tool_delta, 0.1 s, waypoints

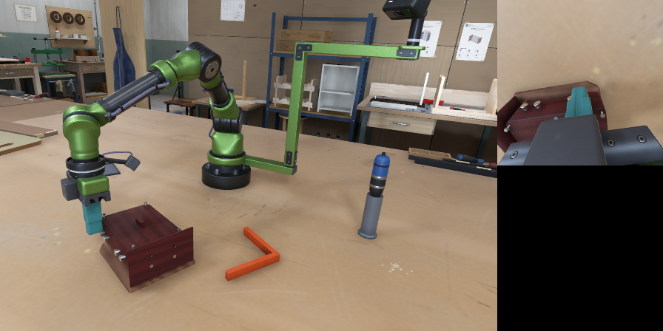R -305 375 599, 0 100 -1, -66 0 75, 0. Camera 450, 2 35 94, 100 -5 0

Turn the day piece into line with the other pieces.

R496507502499500500500
